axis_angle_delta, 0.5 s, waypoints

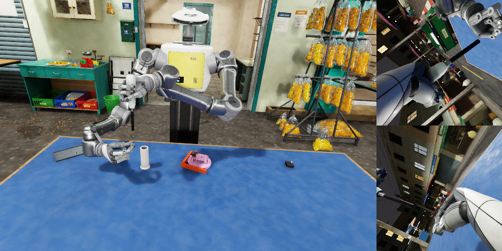R 668 -184 176, -20 95 24, 98 21 -3, 0, tips 19 45 122, 20 56 123, 7 49 68, -11 47 60. L 727 -182 400, 99 -9 -5, 9 99 13, 0, tips 18 -47 133, 18 -60 134, 6 -44 82, -10 -40 77. Base. Camera 1391 39 628, -90 -1 -43, -3 100 5

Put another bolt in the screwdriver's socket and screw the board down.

right position: 0.0 0.1 0.0; rotation: 0.42 -0.81 0.41 10.2; thumb: 0.0 0.5 -0.2; index: 0.0 -0.3 -0.1; middle: 0.0 0.0 0.0
left position: 0.2 -0.4 -3.1; rotation: 0.26 0.87 -0.41 3.2; thumb: 0.0 -0.3 -0.1; index: 0.0 0.4 -0.1; middle: 0.0 -0.1 -0.5; ring: 0.0 -0.3 -0.7
base: 0.0 0.0 0.0
